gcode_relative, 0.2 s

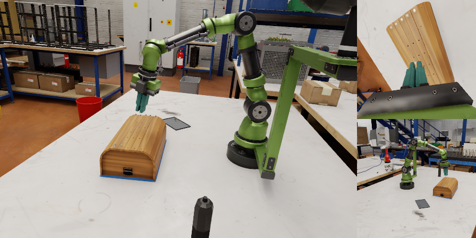R 429 92 195, 21 -6 -98, -97 15 -21, 6. Camera 163 890 493, 14 -92 -37, -98 -18 7

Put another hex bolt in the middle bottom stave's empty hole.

G91 G1 X1.8 Y45.0 Z1.8 A-4.9 B2.1 C2.1 S0.1
